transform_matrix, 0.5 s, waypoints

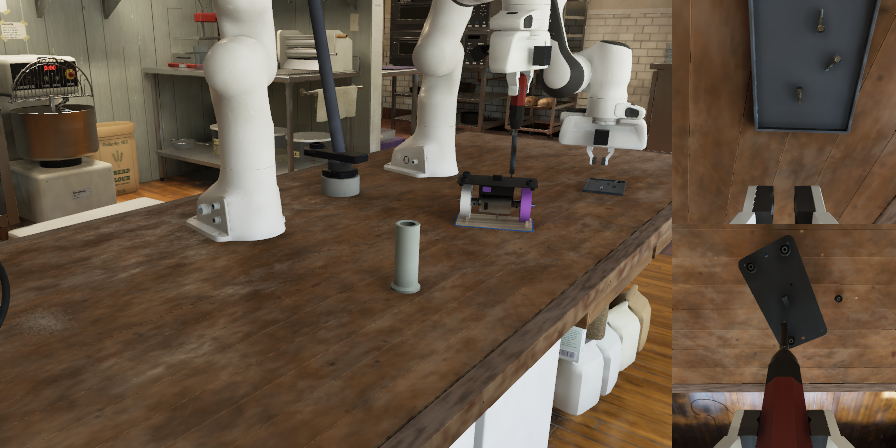R 457 10 289, 0 0 -100, 0 100 0, 27. L 507 414 88, 0 0 -100, 97 25 0, 12. Camera 974 -1153 396, -62 72 -30, 76 65 0
right matrix: -1.000 0.001 0.001 0.457 0.001 1.000 0.004 0.010 -0.001 0.004 -1.000 0.289; gripper: 0.027
left matrix: -0.253 0.967 -0.002 0.507 0.967 0.253 0.000 0.414 0.000 -0.002 -1.000 0.088; gripper: 0.012

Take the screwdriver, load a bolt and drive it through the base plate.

right matrix: -1.000 0.001 0.001 0.457 0.001 1.000 0.004 0.010 -0.001 0.004 -1.000 0.290; gripper: 0.000
left matrix: -0.366 0.931 -0.004 0.511 0.931 0.366 0.007 0.451 0.007 -0.001 -1.000 0.034; gripper: 0.011
